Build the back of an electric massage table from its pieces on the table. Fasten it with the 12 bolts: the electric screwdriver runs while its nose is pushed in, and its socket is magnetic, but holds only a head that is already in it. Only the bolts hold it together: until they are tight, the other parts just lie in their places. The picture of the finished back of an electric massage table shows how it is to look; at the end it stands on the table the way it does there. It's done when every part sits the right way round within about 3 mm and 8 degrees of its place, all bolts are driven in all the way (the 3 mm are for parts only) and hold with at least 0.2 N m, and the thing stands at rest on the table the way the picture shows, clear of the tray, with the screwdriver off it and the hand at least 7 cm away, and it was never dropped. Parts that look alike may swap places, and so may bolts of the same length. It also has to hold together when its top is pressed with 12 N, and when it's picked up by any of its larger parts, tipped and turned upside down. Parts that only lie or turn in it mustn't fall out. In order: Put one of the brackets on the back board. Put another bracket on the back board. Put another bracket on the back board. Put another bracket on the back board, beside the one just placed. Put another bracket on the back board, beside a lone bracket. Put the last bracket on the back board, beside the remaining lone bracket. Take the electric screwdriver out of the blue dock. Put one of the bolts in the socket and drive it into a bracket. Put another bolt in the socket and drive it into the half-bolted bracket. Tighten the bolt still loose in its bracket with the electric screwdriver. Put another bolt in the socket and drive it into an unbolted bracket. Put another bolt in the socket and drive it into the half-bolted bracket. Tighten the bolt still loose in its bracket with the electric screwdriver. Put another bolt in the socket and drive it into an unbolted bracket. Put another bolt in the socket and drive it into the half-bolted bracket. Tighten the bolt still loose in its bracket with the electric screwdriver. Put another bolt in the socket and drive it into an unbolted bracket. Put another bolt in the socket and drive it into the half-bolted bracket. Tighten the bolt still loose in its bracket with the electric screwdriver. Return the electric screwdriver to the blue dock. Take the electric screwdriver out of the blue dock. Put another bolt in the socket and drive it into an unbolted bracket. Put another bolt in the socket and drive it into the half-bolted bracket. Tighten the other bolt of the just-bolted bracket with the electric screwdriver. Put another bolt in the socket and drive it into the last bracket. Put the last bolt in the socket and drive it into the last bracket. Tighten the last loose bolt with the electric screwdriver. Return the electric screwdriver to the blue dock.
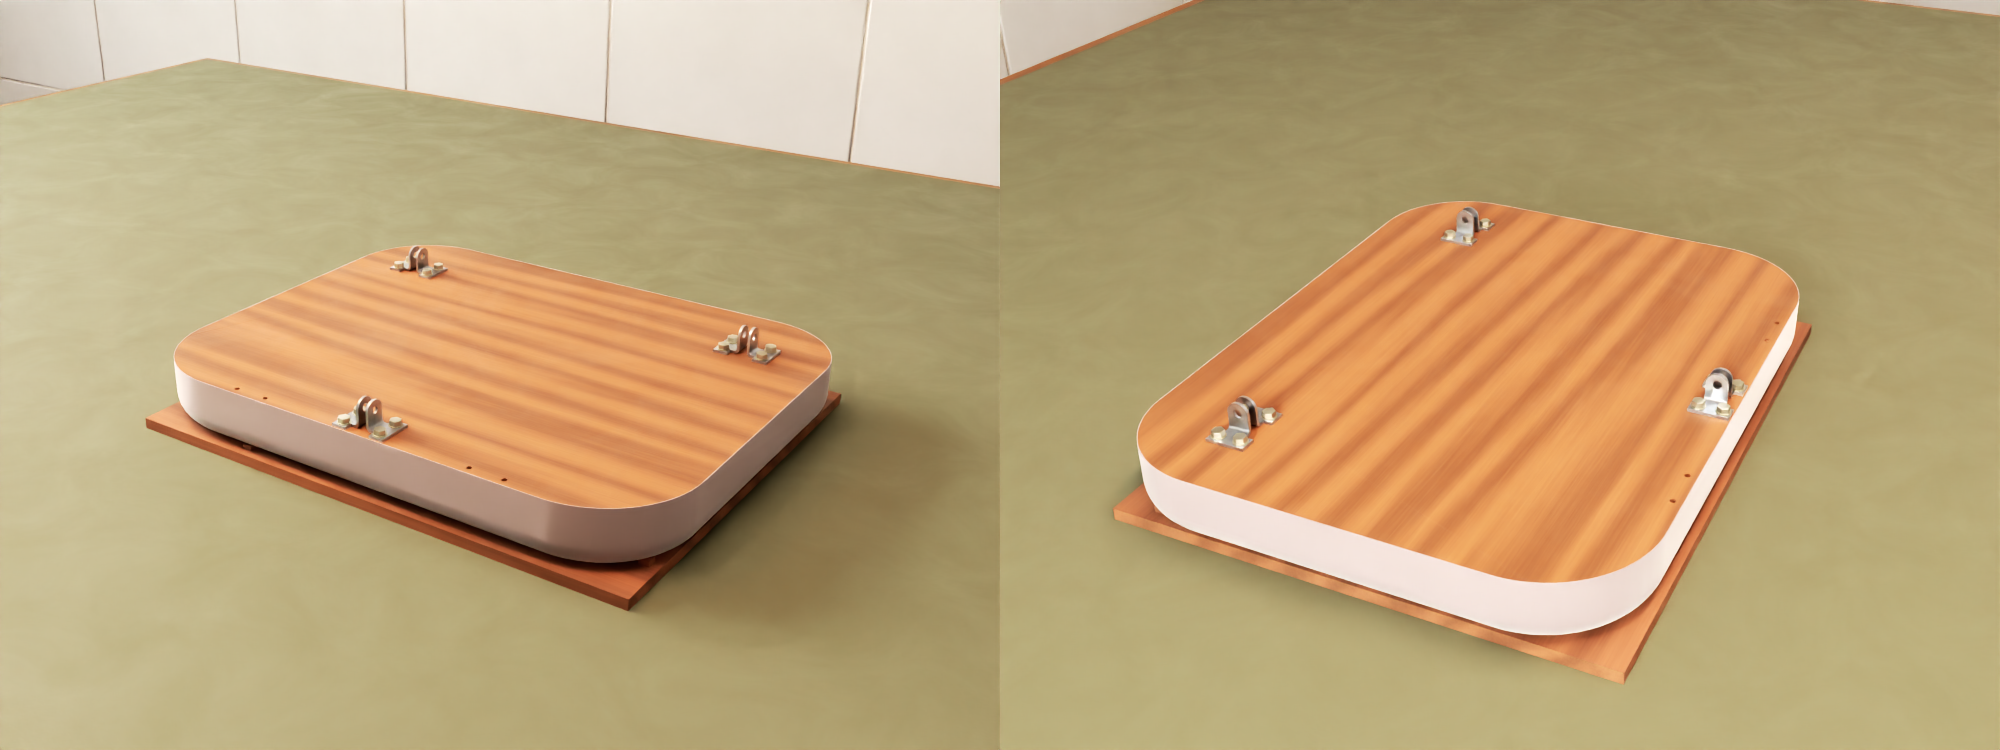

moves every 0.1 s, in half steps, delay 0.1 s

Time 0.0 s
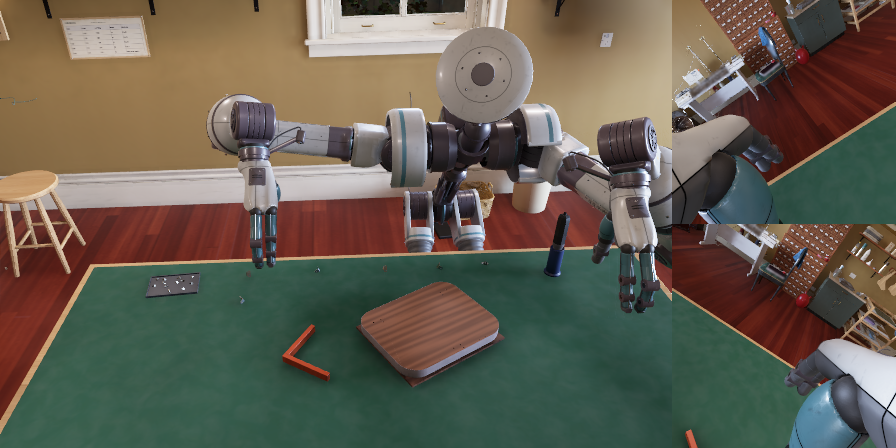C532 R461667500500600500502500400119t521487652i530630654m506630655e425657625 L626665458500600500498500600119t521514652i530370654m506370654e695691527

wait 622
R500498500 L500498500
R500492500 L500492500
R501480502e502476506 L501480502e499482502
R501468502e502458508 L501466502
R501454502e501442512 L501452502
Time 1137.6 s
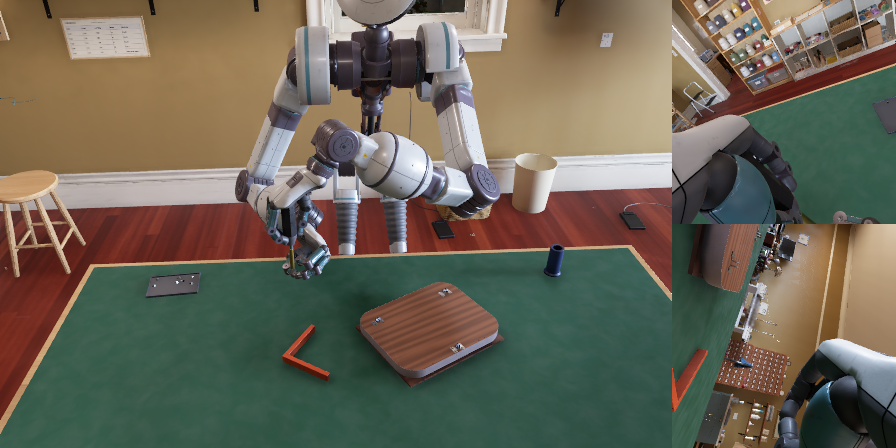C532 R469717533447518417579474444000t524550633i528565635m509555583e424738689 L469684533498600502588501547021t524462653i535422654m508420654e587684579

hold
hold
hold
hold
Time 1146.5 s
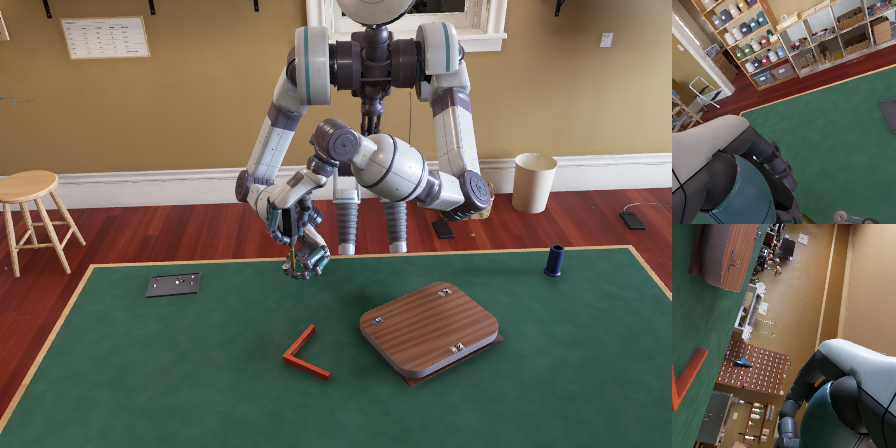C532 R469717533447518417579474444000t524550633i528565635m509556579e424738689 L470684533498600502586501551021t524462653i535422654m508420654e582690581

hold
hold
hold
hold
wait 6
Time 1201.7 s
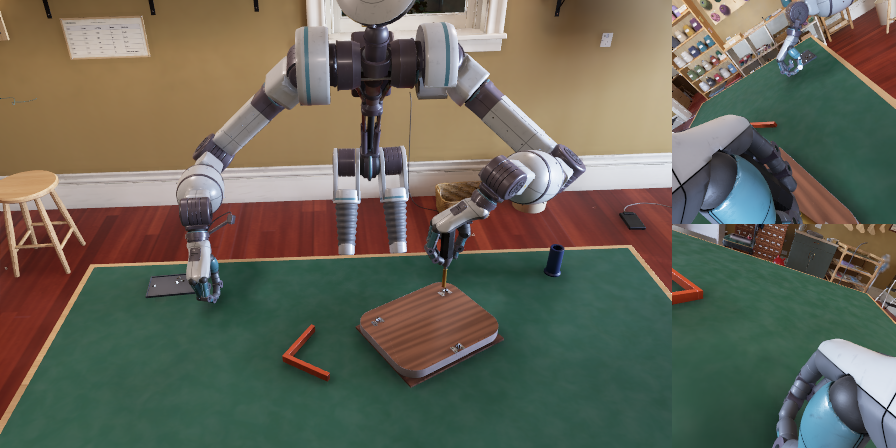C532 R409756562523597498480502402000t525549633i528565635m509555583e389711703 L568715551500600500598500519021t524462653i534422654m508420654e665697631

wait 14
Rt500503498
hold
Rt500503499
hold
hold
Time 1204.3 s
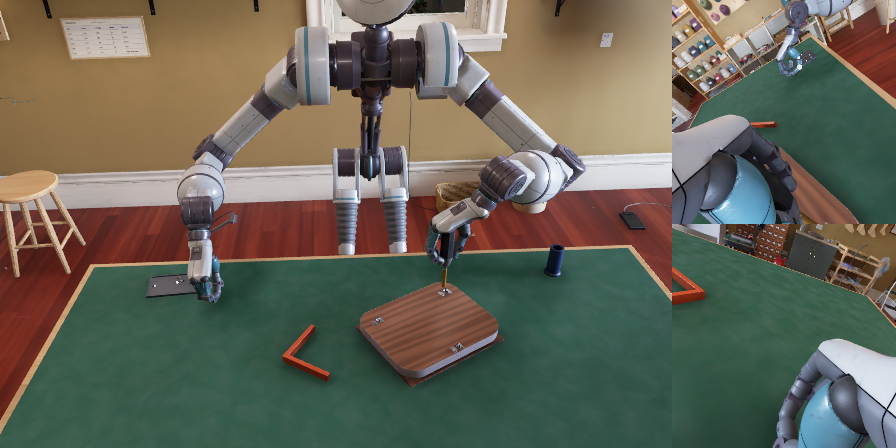C532 R410755561520598498481502402000t525549633i528565635m509555583e389711702 L568715551500600500598500519021t524462653i534422654m508420654e665697631

R541466499495486526500 L500490500
R552462502493484533500 L498478501
R559462504491482536500 L494460500500498500500
R564464507489482534500 L489440499500496500500
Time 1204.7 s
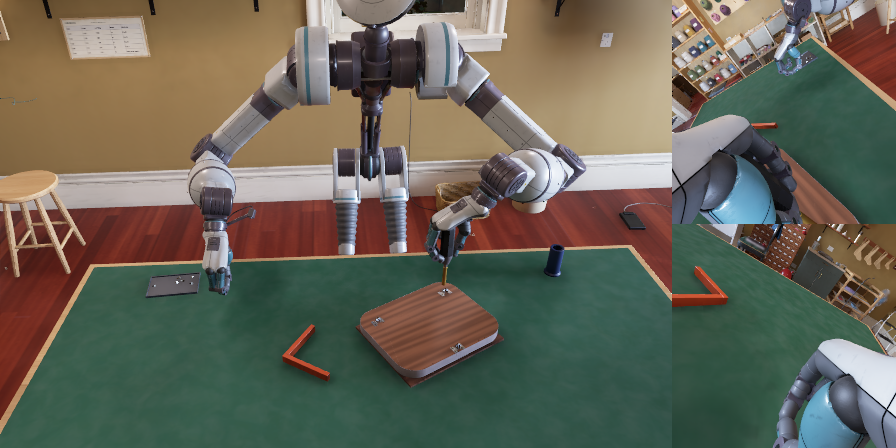C532 R418748561500600494491494401000t525549633i528565635m509555583e388710700 L568713551500600500598500519021t524462653i534422654m508420654e665696630

R565464509489482534500 L481418497500494500500
R567466511489482534500 L472404495500494500500
R565466509486482533500 L459400493500494500500
R564468505486482533500 L447404490500492500500
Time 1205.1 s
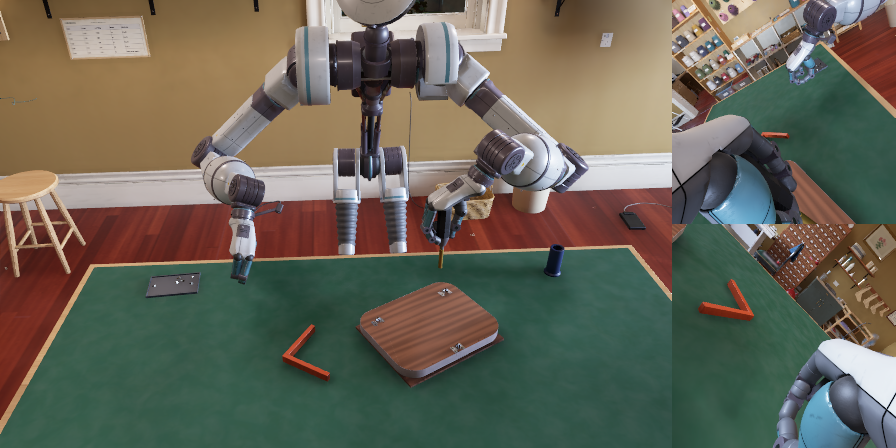C532 R431741562477596484506485401000t525549633i528565635m509555583e389711698 L564696550500600500597500523021t524462653i534422654m508420654e663692623

R560470500486482533500 L435410489500492500500
R557472495484480531500 L426418487500492500500
R553472490484480531500 L417428485500494500500
R550474484484482531500 L411436485500494500500
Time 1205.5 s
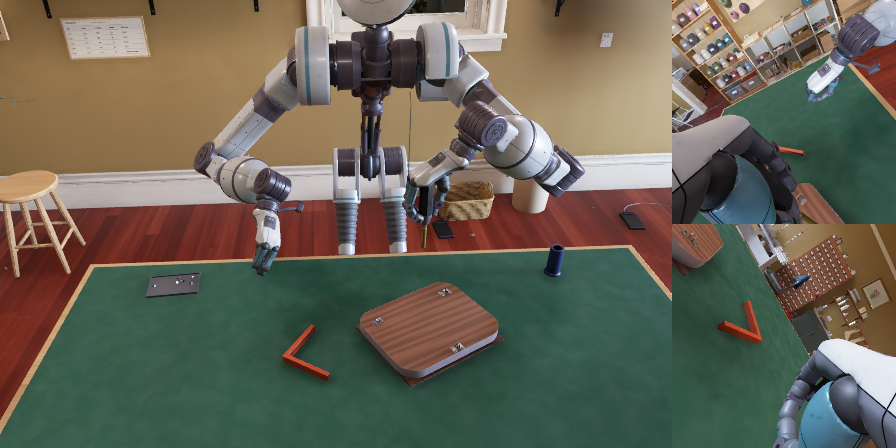C532 R442734562459586470523478405000t525549633i528565635m509555583e391714694 L550679547500600501596500529021t524462653i534422654m508420654e653686608

R547472475481482530500 L405444485500494500500
R543474469481480528500i500497499 L400454482498492501500
R538474465481480528500 L396462483498492501500
R535476459479480529500 L394470483499494502500
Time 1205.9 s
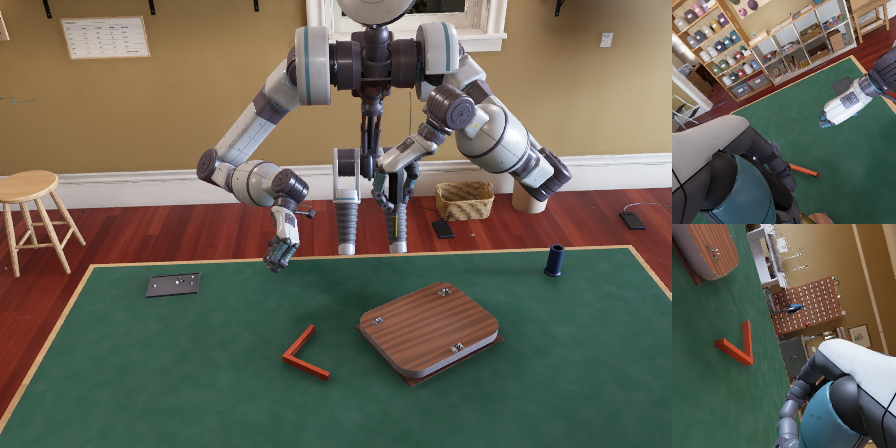C532 R452727554445568452543473414000t525549633i528565635m509555583e395718687 L528668544501600501594499534021t524462653i534422654m508420654e633680589

R535476455479480529500t500503498 L393478482499494502500
R535478453479480529500 L393486482498492501500
R535478453479480529500 L391492482498492501500
R533480454476480527500 L391500482498494501500
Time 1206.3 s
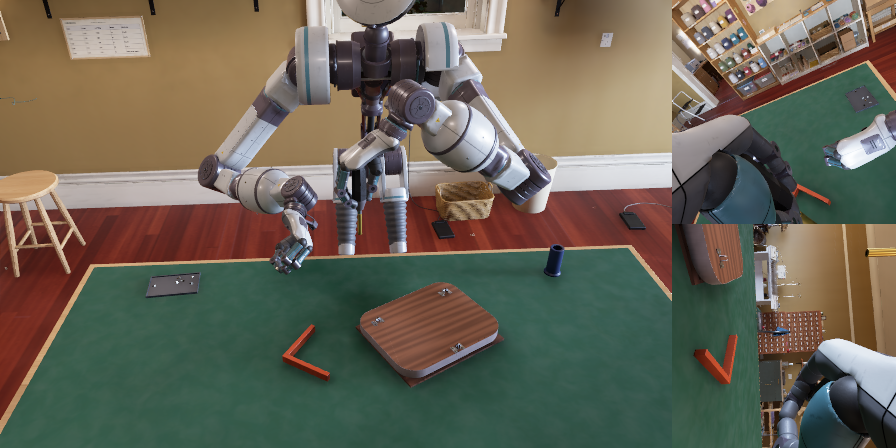C532 R459721544440548436559472424000t525549633i528564635m509555583e397720680 L506665540501600501592499538021t524462653i534422654m508420654e615676580

R534482458476480525500 L393512482499494502500
R535488461478480525500 L393522482499492502500
R533490468481482522500 L400534482499492502500
R527494476484484517500 L406546484498494501500
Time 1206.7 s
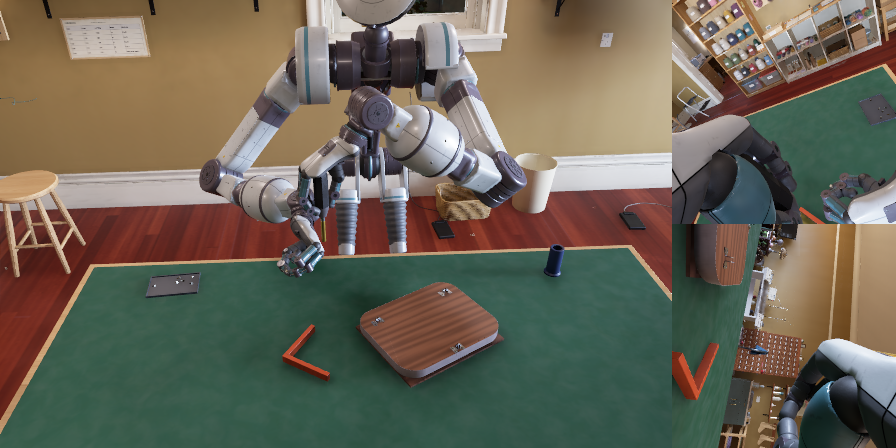C532 R466717536443526422573473437000t525549633i528564635m509555583e399722676 L484669536501600502590499543021t524462653i534422654m508420654e598675575

R519498485487488512500t500504498 L422558486496494501500
R510500491491492507500 L439560490496494501500
R505500496 L461554494499496502500
R504500499498498501500 L479542498499496502500
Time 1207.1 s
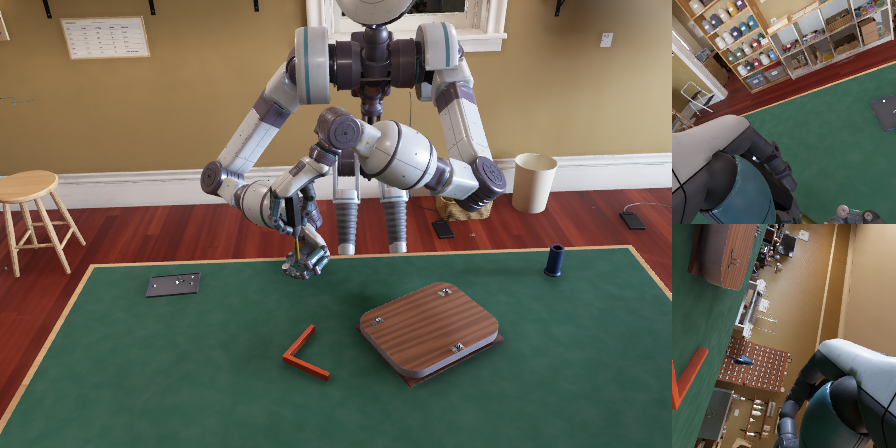C532 R469717533446518418578474443000t525549633i528564635m509555583e400722676 L471679534501600501589499546021t524462653i534422654m508420654e589678576

L491526498
hold
hold
L500500500
hold
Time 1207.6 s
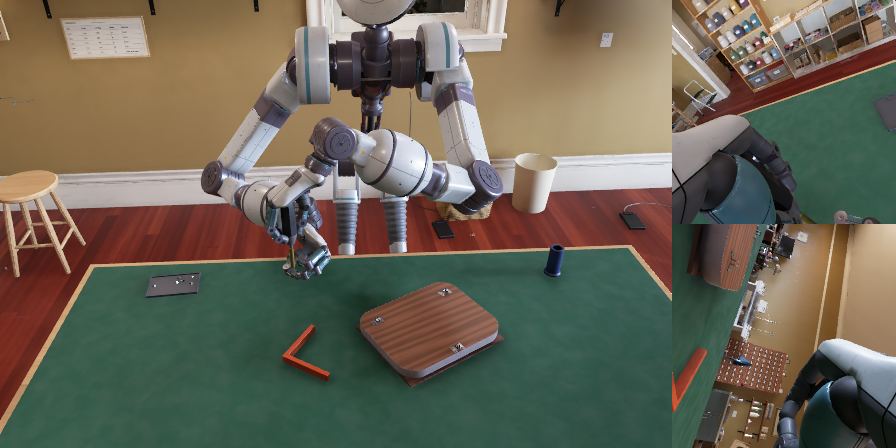C532 R469717533446518418578474443000t525549633i528564635m509555583e400723676 L469684534500600500588500547021t524462653i534422654m508420654e588681577

Re584564558 Le493510504
hold
R499502504
hold
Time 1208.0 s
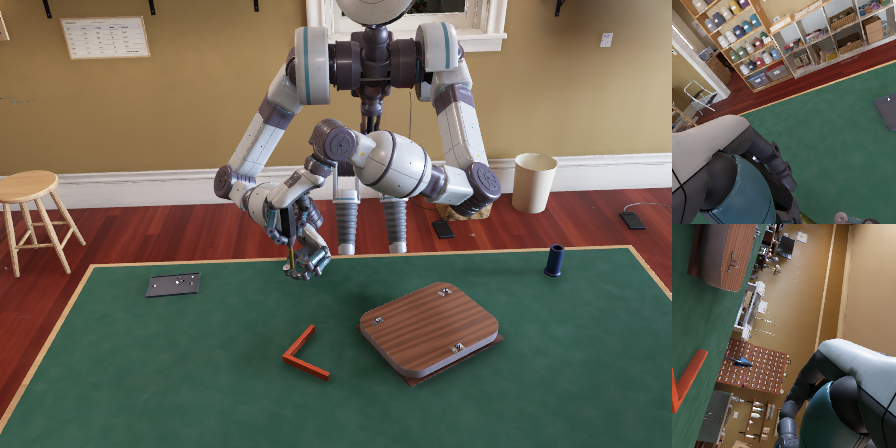C532 R469718533446519418578474443000t525549633i528564635m509555583e410730683 L469685534500600501588500547021t524462653i534422654m508420654e587683578

hold
hold
hold
L502496501
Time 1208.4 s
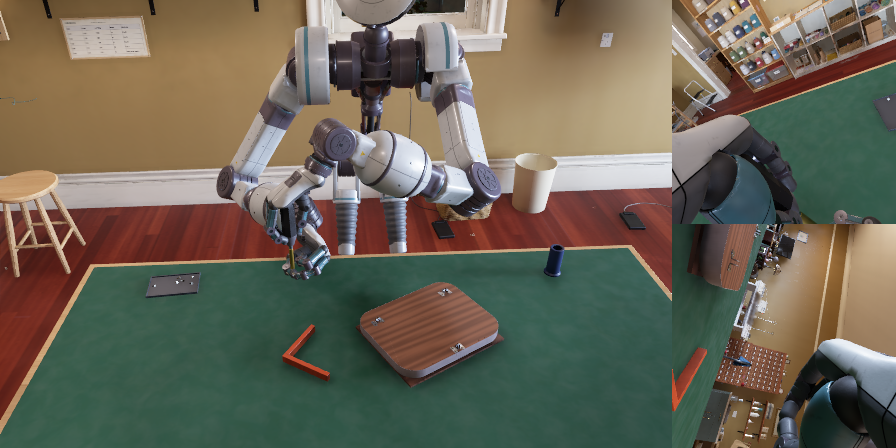C532 R469717533446518418578474443000t525549633i528564635m509555583e411730683 L469684533500600500588500547021t524462653i534422654m508420654e587683578

hold
hold
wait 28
L500498500500498500500
L501500502500490500500
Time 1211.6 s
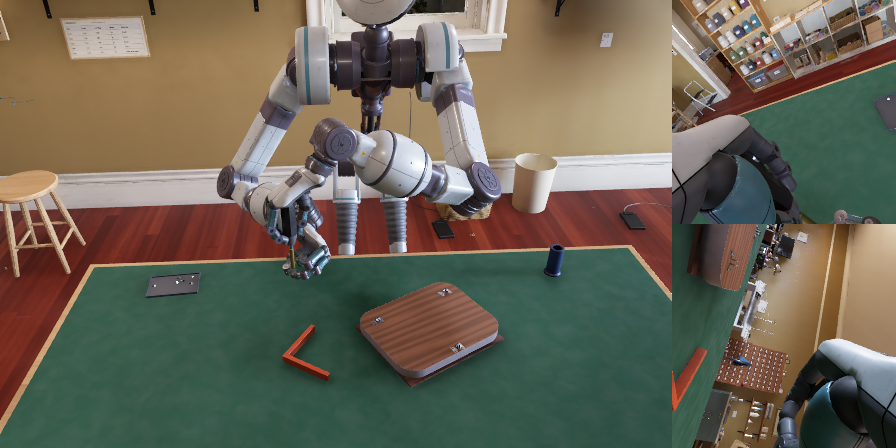C532 R469717533446518418578474443000t525549633i528564635m509555583e411730683 L469684534500600500588500547021t524462653i534422654m508420654e587683578

L501504502500482500500
L501506504500474500500
L501506504500468500500
L499508502500466500500
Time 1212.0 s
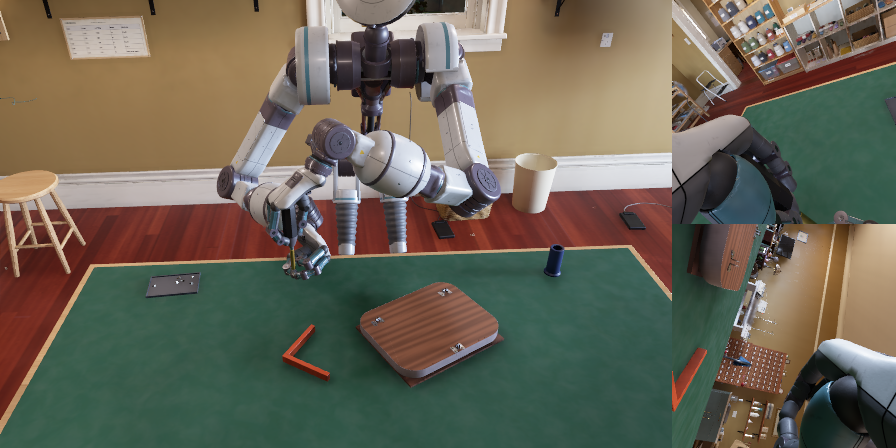C532 R469717533446518418578474443000t525549633i528564635m509555583e411730683 L469685534500600501580500559021t524462653i534422654m508420654e587685579

L499508502498468499500
L501510502498470499500
L501508502500474500500
L501504502500484500500
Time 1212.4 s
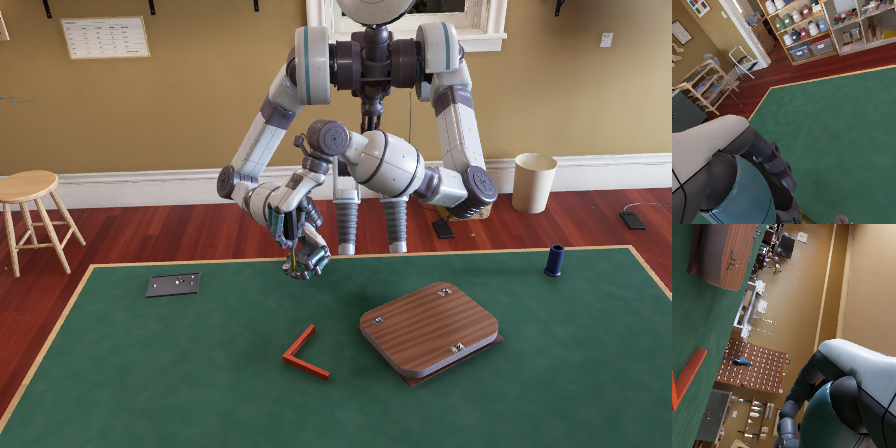C532 R469717533446518418578474443000t525549633i528564635m509555583e411730683 L469687534500600500567500574021t524462653i534422654m508420654e585686579

L500502500
L500502500
hold
L500500500
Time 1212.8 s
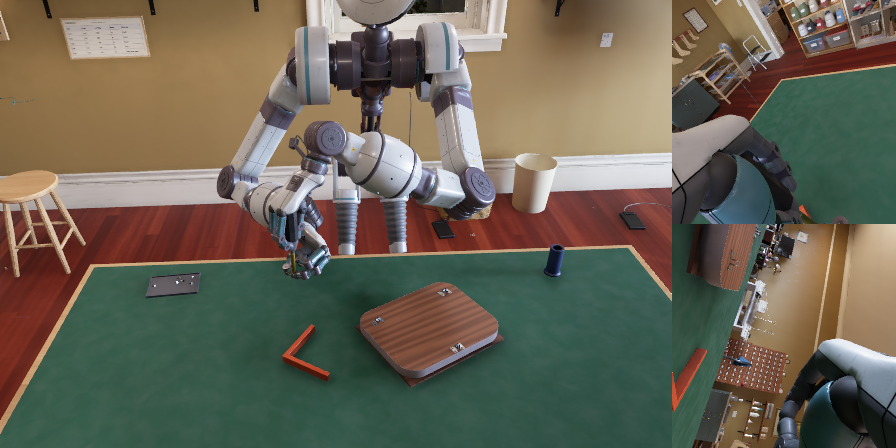C532 R469717533446518418578474443000t525549633i528564635m509555583e411730683 L469689534500600500561500579021t524462653i534422654m508420654e584687580

L500500500500496500500
L500500500500490500500
L501498502500488500500
L501498504500486500500
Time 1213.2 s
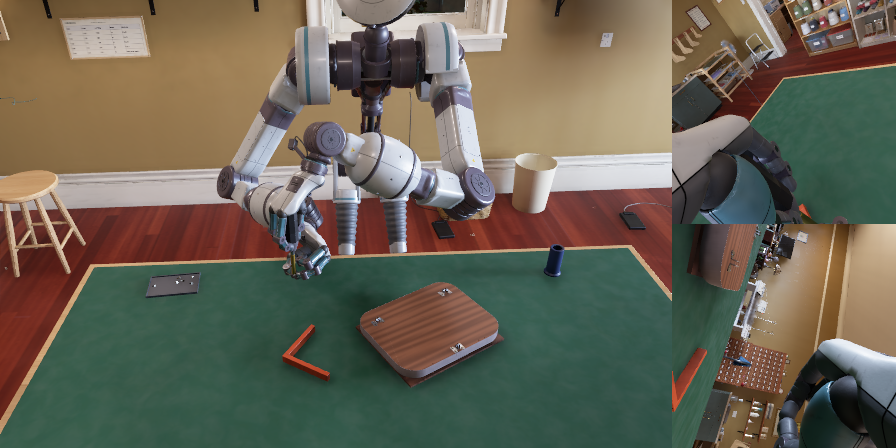C532 R469717533446518418578474443000t524549633i528564635m509555583e411730683 L469689534500600500559500581021t524462653i534422654m508420654e584688580

hold
L499498502500502500500
L498500501499514498500
L498500499499522498500
